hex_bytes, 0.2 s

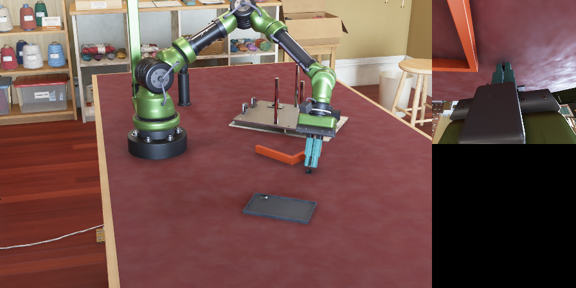R 240 596 1358, -17 90 -39, 92 0 -40, 6. Camera 617, 0 37 93, 100 1 0

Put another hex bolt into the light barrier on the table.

7F880F80A800800800ED3
